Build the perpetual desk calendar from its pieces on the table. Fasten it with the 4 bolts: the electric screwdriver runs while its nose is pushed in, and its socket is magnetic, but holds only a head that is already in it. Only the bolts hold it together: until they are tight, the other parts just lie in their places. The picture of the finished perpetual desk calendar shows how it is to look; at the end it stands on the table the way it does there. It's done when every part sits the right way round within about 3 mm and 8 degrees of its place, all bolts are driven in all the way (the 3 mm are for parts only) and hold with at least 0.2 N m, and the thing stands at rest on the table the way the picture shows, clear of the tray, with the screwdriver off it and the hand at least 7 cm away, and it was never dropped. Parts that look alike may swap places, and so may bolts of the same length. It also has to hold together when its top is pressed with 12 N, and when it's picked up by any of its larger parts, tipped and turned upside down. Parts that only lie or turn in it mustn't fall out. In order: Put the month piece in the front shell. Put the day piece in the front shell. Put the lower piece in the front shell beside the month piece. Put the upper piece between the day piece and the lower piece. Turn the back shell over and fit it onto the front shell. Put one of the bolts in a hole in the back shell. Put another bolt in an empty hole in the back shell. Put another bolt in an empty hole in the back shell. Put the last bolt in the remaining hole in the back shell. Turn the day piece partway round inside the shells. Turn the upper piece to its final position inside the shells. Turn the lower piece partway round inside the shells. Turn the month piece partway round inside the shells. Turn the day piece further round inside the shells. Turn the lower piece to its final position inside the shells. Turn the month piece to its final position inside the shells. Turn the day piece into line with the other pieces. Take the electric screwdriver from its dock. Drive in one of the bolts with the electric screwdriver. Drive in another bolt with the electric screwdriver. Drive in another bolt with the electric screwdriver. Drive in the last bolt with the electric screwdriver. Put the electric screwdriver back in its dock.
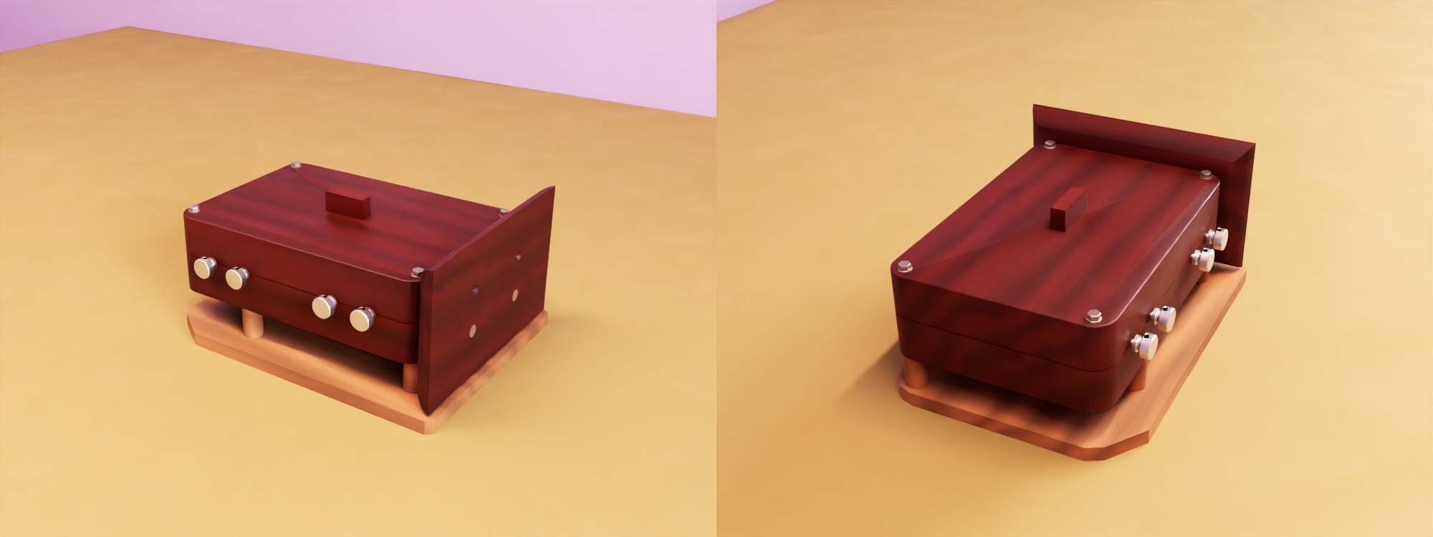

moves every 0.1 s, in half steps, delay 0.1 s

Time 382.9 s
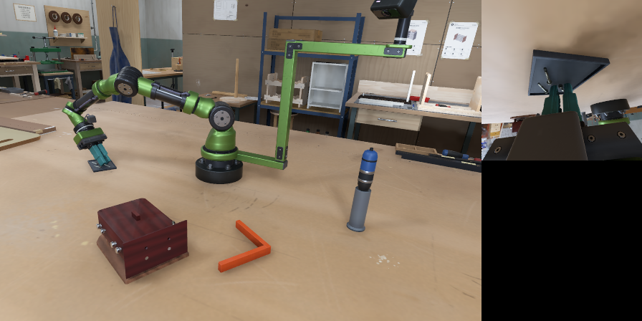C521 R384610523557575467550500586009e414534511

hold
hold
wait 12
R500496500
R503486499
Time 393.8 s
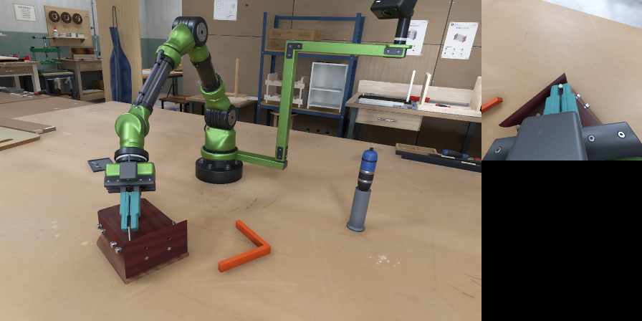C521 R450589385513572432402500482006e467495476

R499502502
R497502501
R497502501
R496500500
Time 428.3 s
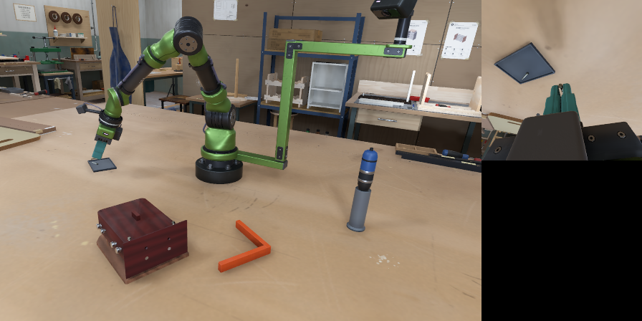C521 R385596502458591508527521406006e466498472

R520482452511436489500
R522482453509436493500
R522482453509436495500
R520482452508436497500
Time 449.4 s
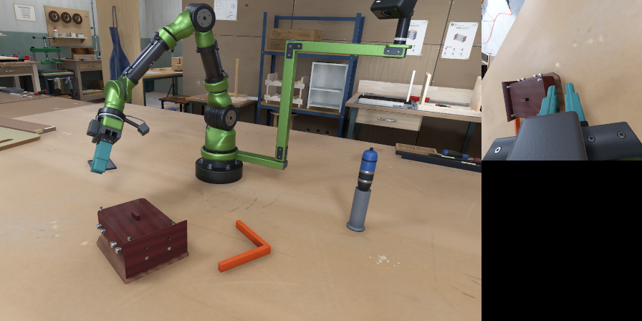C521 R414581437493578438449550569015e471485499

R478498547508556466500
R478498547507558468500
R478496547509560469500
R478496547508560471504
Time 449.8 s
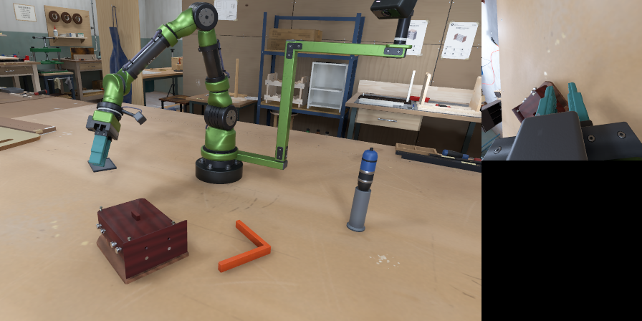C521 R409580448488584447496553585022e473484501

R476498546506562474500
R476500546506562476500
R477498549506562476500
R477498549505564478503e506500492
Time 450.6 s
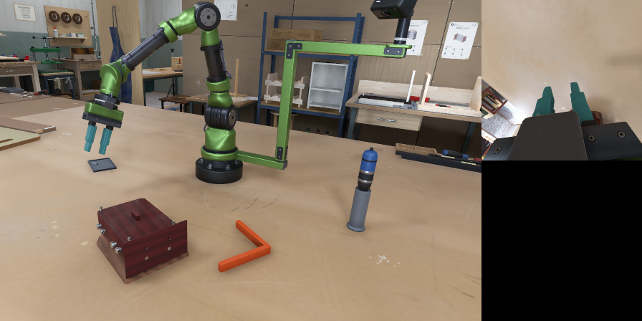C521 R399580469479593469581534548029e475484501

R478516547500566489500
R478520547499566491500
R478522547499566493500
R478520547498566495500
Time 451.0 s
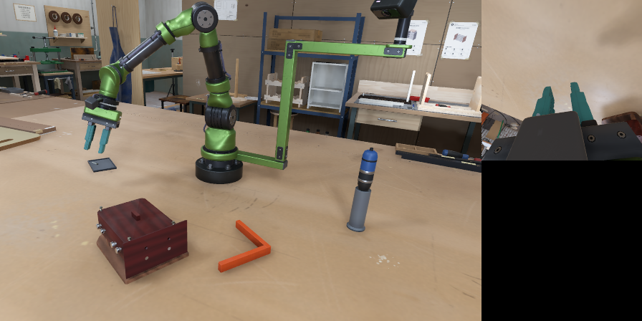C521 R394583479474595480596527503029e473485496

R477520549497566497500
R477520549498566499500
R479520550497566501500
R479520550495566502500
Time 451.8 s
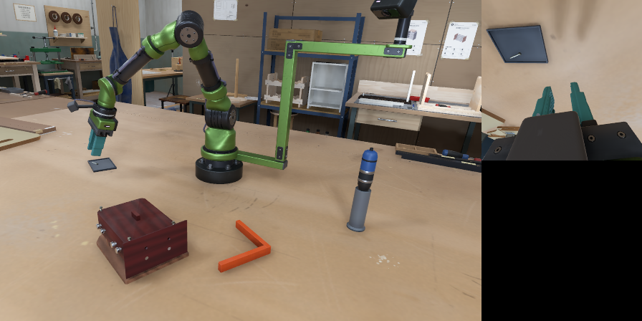C521 R384592501466594504553523419029e466495478

R477520549493564512500
R478520547491564516500
R480520548490564518500
R480520548490562519500
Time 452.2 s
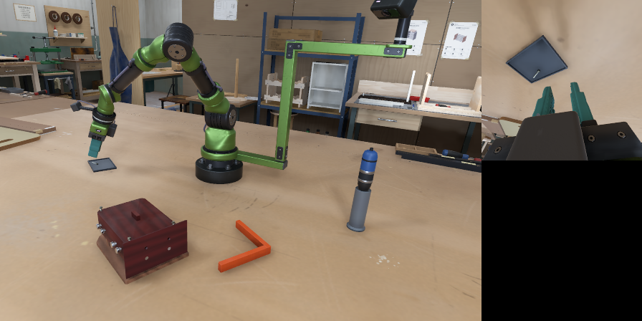C521 R379596511462591516507520402029e460504469

R480520548491560522500
R481518546491558522500
R482516542490552519500
R483512534490542518500
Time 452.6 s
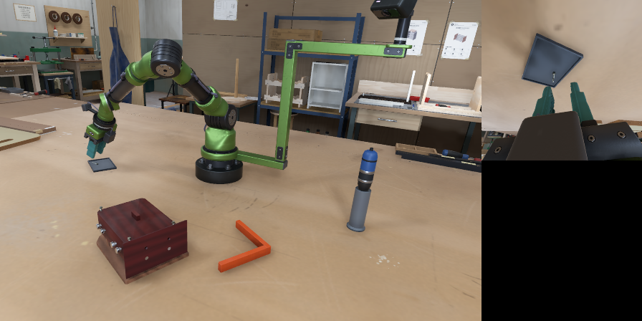C521 R375600522458587528460510409029e453514463

R489508521495528513500
R495504511497516507500
R498502506
hold
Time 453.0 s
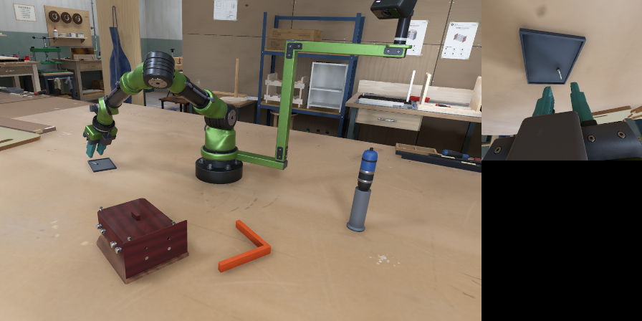C521 R373602527457584533439500420029e449520461

hold
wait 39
R500500500500500500494
R501506498
R501514498500500500482
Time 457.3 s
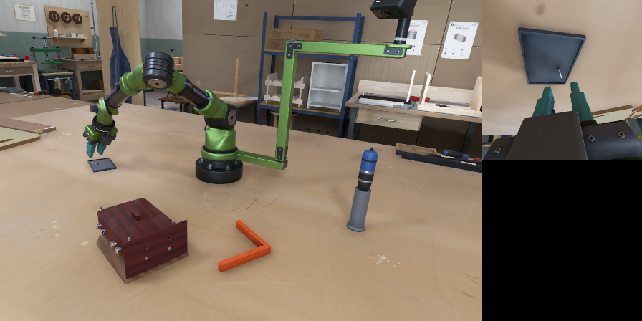C521 R373602527457584533439500421029e449520461

R500524500
R499530502
R500526500
R500516500
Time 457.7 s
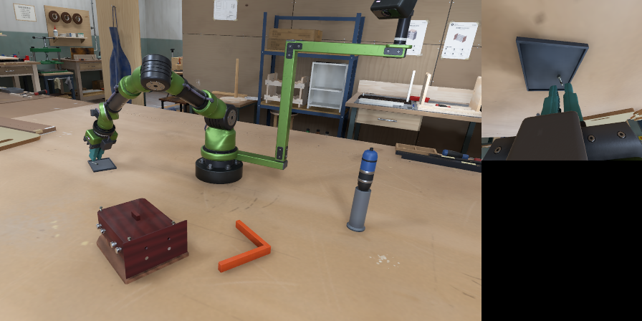C521 R373607527457584533439500421011e447522461

R500510500
R500506500500500500503
R500504500
R500504500
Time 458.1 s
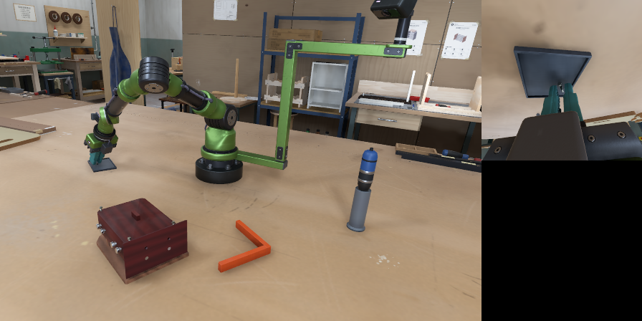C521 R373610527457584533439500421011e446523461

hold
R500500500500500500496
R500500500500500500486
hold
hold
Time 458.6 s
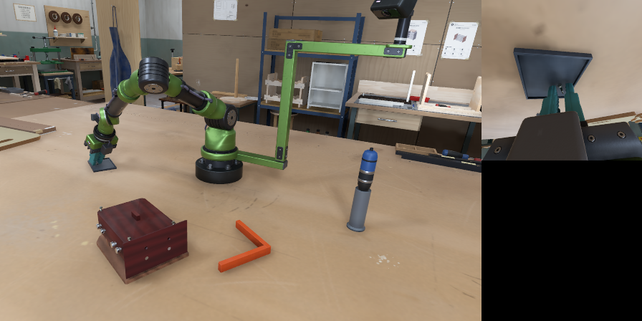C521 R373610527457584533439500421014e446523461

hold
hold
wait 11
R500496500
R501486498
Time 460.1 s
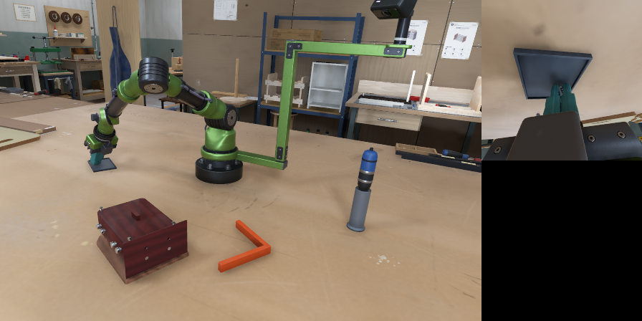C521 R373610527457584533439500421006e446523461

R504474495502494496500
R508460491506484492500
R511456483509472484500
R519466475510458476500
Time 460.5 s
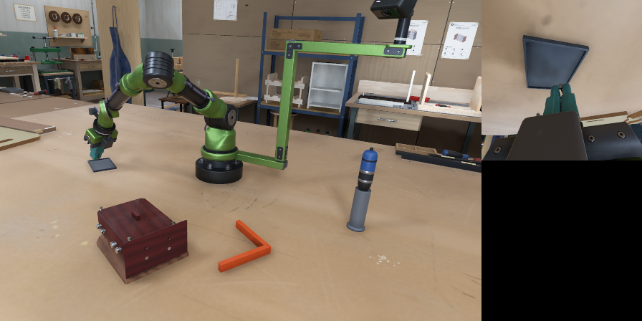C521 R374604526458585532446505416006e449520461

R524474469512448472500
R526480465512444472500
R525484463512440472500
R527488462512438472500
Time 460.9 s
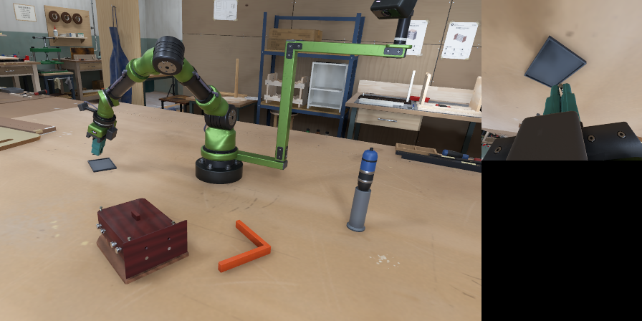C521 R379598519465590524485520403006e455511464

R527486462509436473500
R527486462506436474500
R525486463506436476500
R525484461505436478500
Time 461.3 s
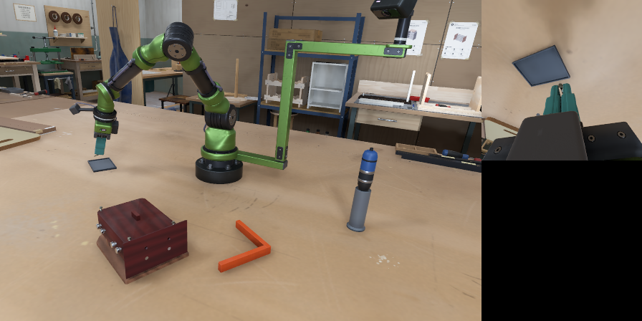C521 R385595510473595516536525410006e460502470

R525484461504434480500
R527484462501434481500
R527484462499434482500
R525484461498434484500
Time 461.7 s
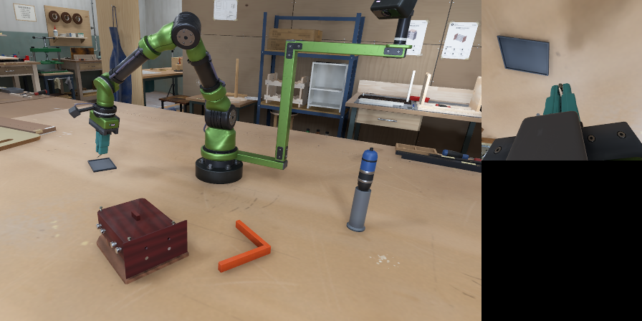C521 R390592502482598507578519440006e464495478

R525484461497434486500
R526482463497432488500
R528482464494432489500
R527484462493432491500
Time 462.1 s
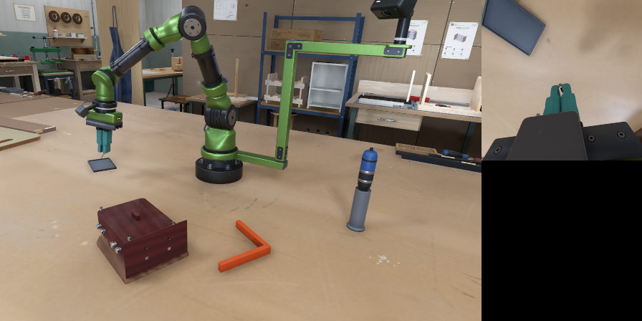C521 R396588493490600498599509486006e467490487

R527484462491432492500
R527484462491432492500
R529484462490434493500
R529484462486434496500
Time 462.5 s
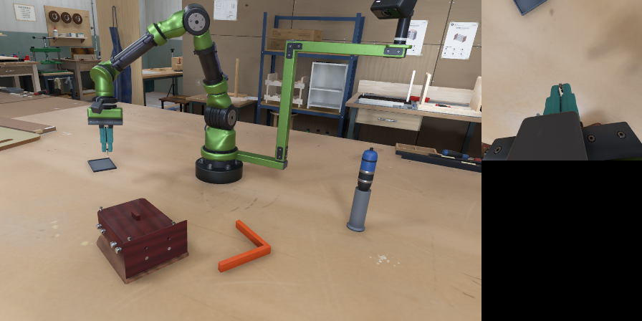C521 R402584485500599490593504536006e469487494

R528486464484432497500
R526488463483432499500
R525492463482434501500
R525498461481434503500
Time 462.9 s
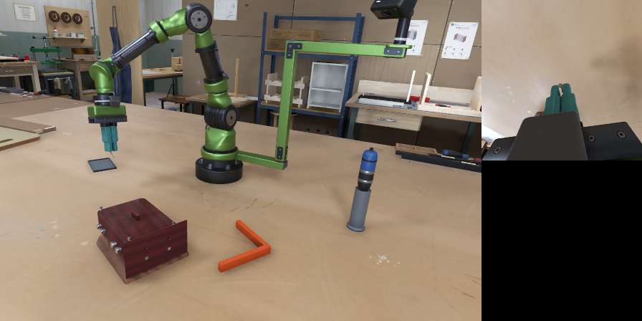C521 R409581477509598480564509576006e469486498

R525500461479434504500
R527500462479434504500
R527500462476436505500
R527498462475436509500
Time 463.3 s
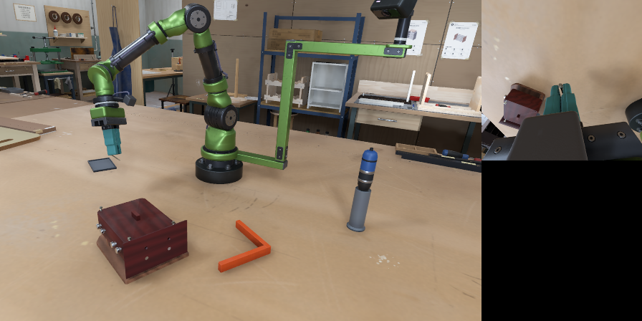C521 R414581468518594472520524595006e468486499

R526498463472436510500
R526498463471438512500
R526500463471440512500
R526502463470440514500
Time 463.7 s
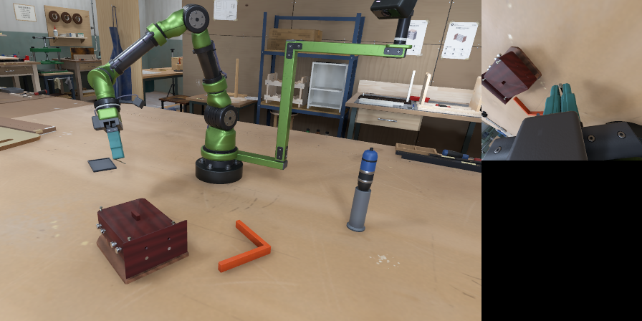C521 R420581460526589464473543586006e467486499

R525502463468440515500
R525502463465442516500
R527500462464442518500
R528500464464444519500
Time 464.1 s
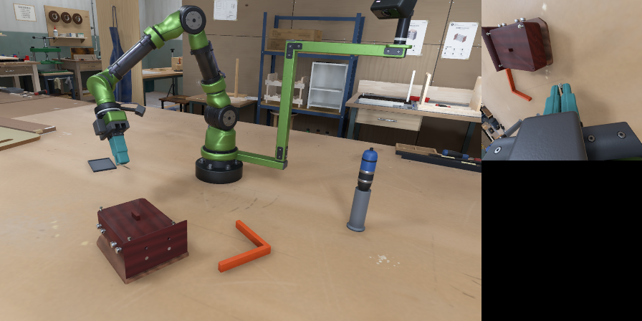C521 R426581452535583456436555553006e464487499

R526498463463446521500
R526498463460448522500
R526498463460448522500
R526498463459448524500
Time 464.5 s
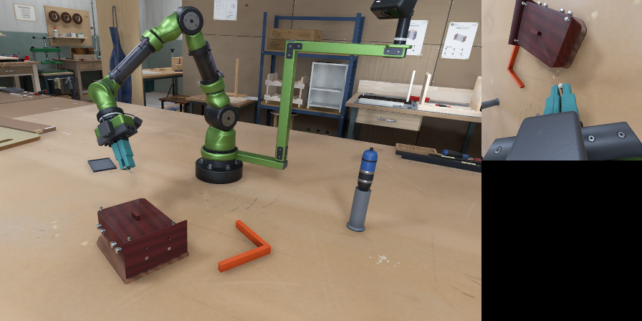C521 R432581444541576449414551507006e462488498

R526498463457450525500
R527498462457454525500
R525500463456456527500
R526506465456458527500
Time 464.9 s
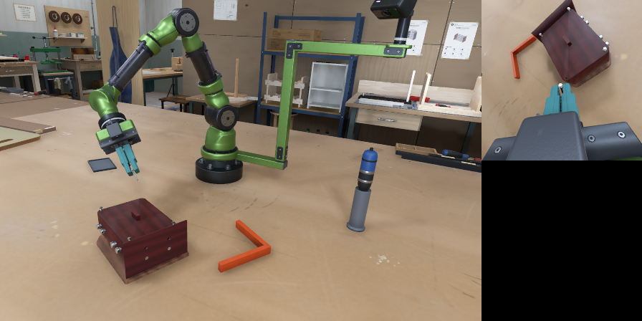C521 R438581436548567443413529461006e459489497

R521514472462466523500
R516526478473476517500
R510530487482484512500
R504524495
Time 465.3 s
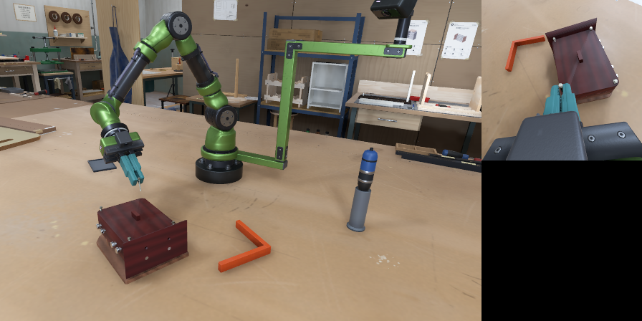C521 R442586430552559439423502436006e453493495

R501514498497498501500
R500506500
hold
hold
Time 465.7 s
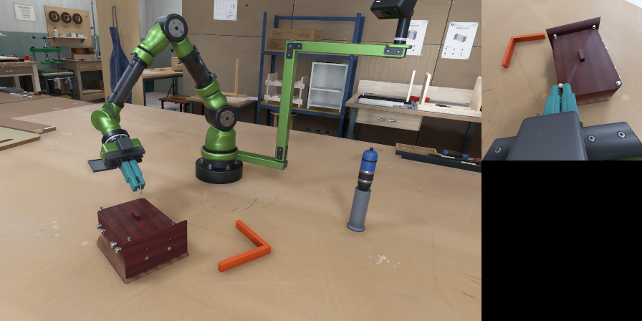C521 R442588430553559439424501435006e451494494

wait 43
R501502498
R499504497
R498504499
R498506499e501502492
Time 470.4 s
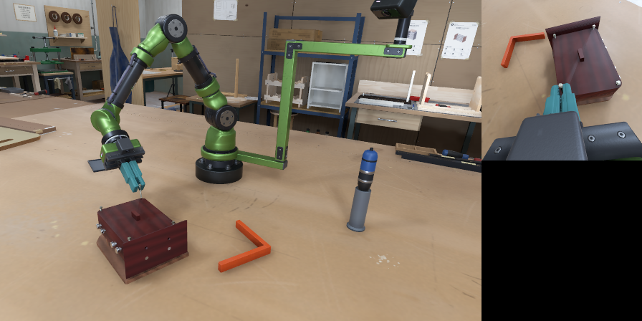C521 R442588429553559439424501435006e451494494

R498506499
R498504499
hold
hold
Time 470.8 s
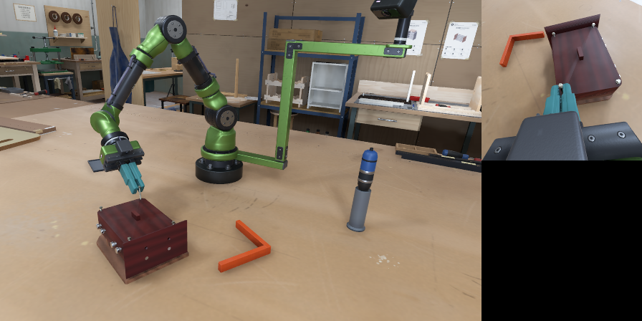C521 R441589429553559439424501435006e451495493

R501500498
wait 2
R502502501
R504502502
R503502503
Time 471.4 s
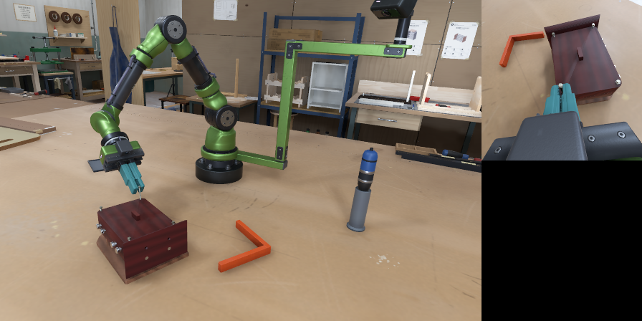C521 R442589429553559439424501435006e451495492

hold
R498502504
R497500501
R496500500
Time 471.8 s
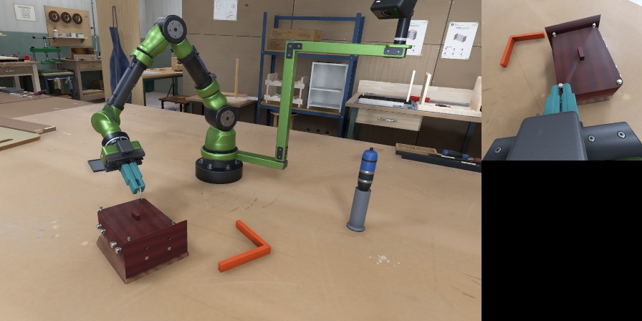C521 R442589429553559439424501435006e451495493

R496500498
hold
R499500497
R500500496
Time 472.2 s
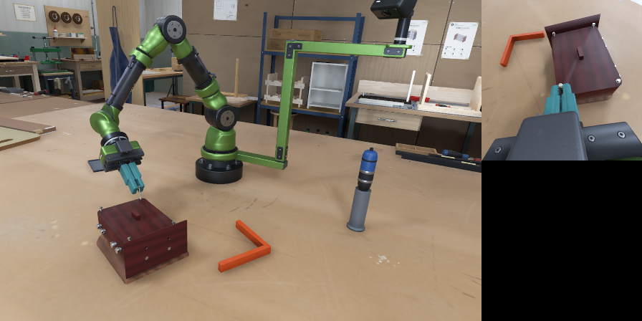C521 R441589429553559439424502435006e450495493

R501502498
hold
R502504501
R502506501
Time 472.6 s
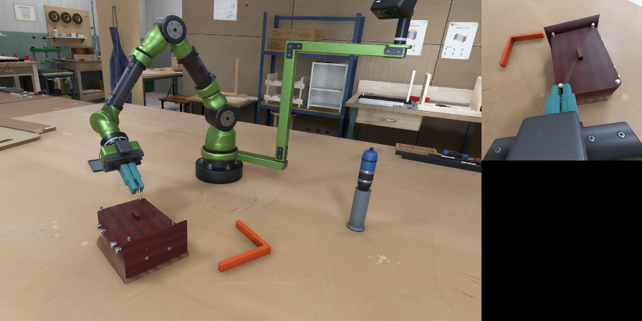C521 R441589429553559439424501436006e450495492

hold
hold
hold
hold
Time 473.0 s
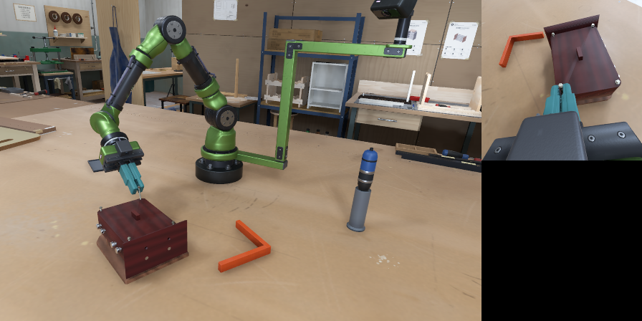C521 R441589429553559438424501436006e450495492

hold
hold
hold
hold
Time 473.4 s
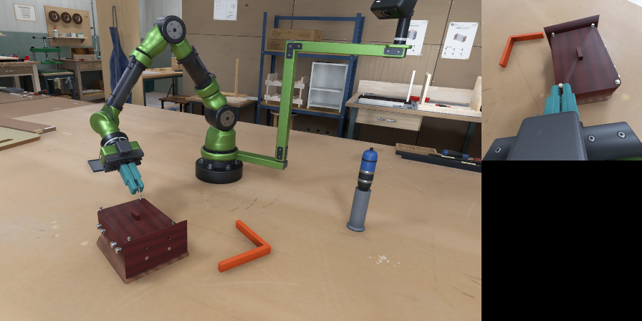C521 R441589429553558438424501436006e450495492

R502504501
hold
R503502499
R503500499
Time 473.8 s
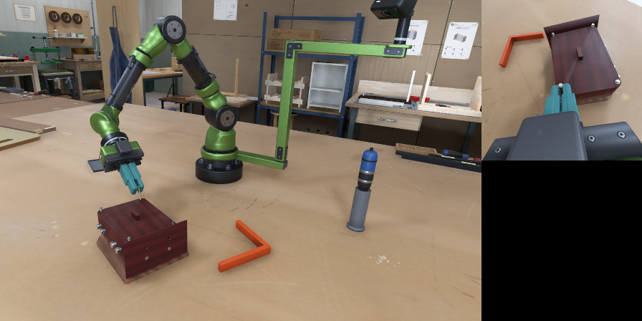C521 R441589429553559438424501436006e450495492

R503500499
hold
R503502499
hold
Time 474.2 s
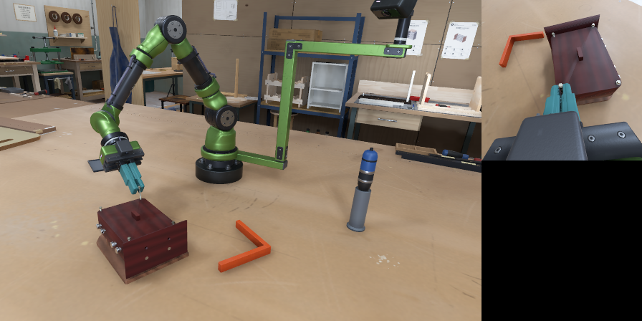C521 R442589429553559439424501435006e451495492

hold
R504502502
R501502503
hold
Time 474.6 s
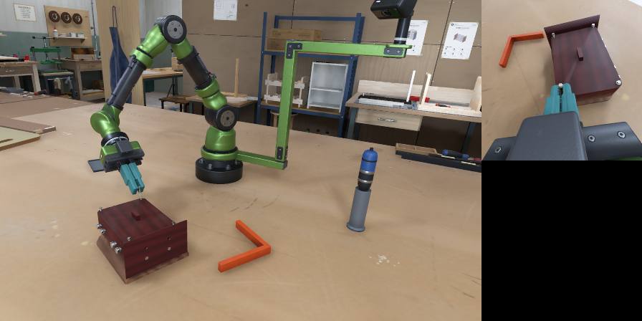C521 R442589429553559439424501436006e451495492

R497502501
hold
R496504498
hold
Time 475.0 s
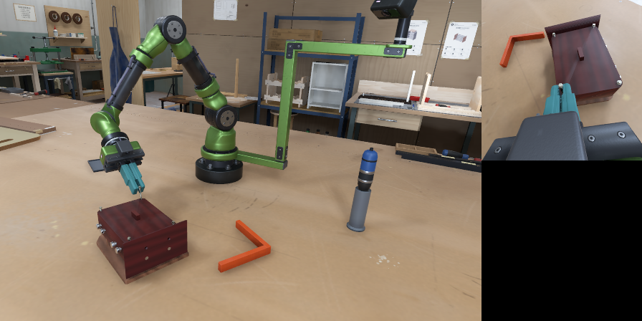C521 R442589429553559439424501435006e450495492

R499502497
R501502498
R503502499
hold
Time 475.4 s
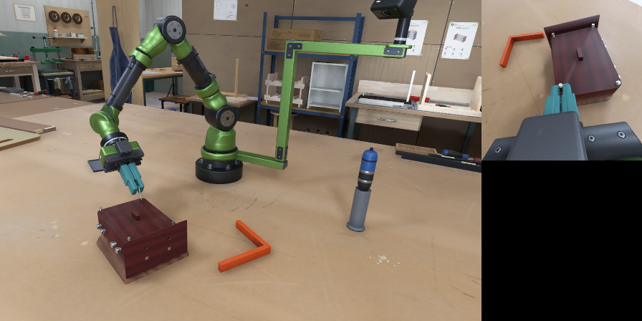C521 R441589429553559439424501435006e450495492

R504502502
R504504502
R502504501
R500506500
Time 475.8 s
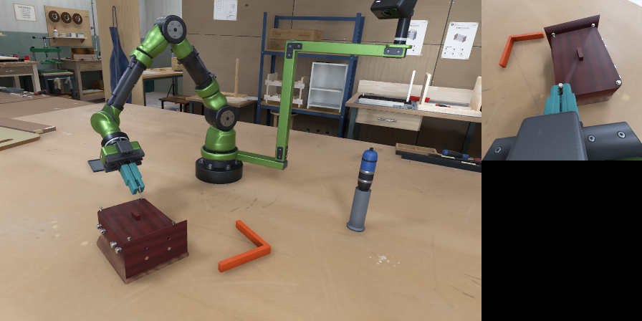C521 R442589429553559438423501436006e451495492

hold
hold
R502506501
hold
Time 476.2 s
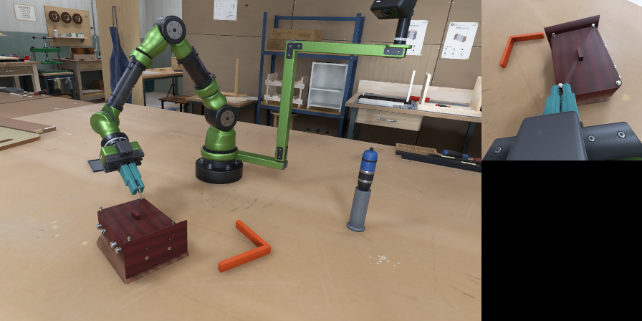C521 R442590429553558438424501436006e450495492

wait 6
R502504501
R502500501
R502494501
R500492500
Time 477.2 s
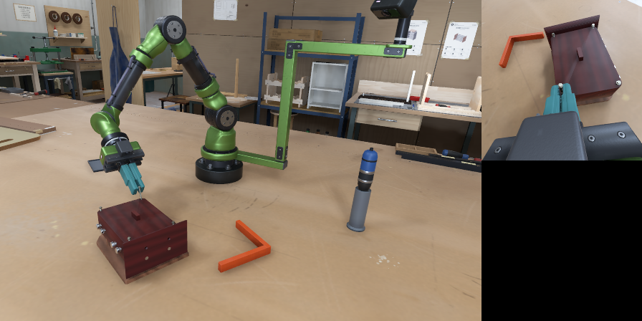C521 R442589429553559439424501436006e450495492

R498494499
R498496499
hold
hold
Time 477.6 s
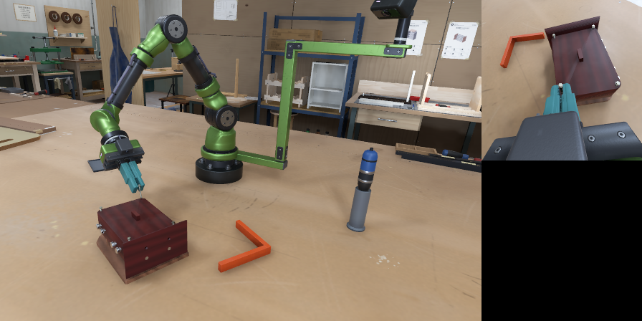C521 R442588429553559439424501435006e451494493

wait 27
R500500500499500502500
R500502500497500503500
R499502502495500507500
R500504504494500508500
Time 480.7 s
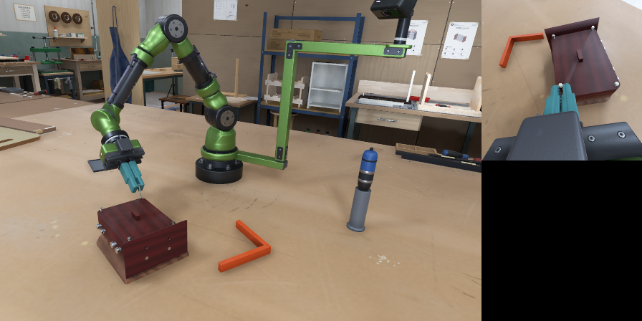C521 R442588429552559438424499435006e451494493

R499504502494500508500
R499504502496500505500
R499504502497500503500
hold
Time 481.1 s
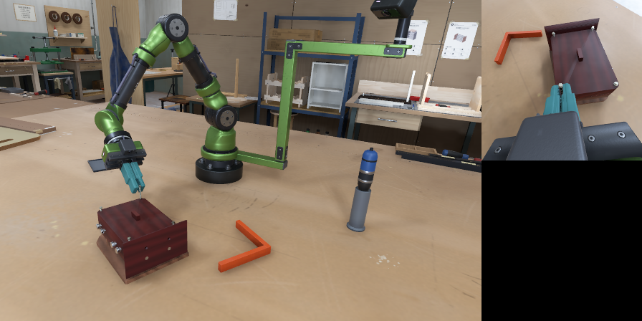C521 R442589429549559436424493435006e452494494

R500502500
R499502502
hold
hold
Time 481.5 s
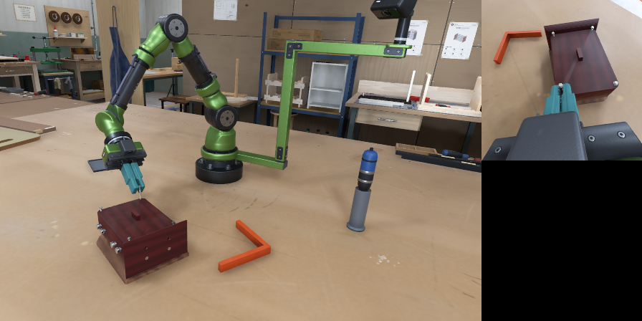C521 R441589429549559435424492436006e451494494

R498500499
hold
R499500497
R502500496
R503500497
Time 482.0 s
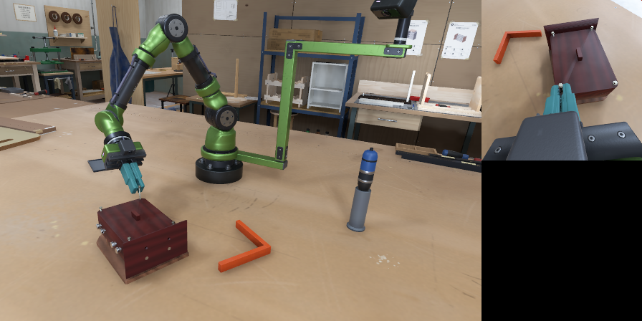C521 R441589429549559435424492436006e451494494

R504502500
R504502502
R503500503
hold
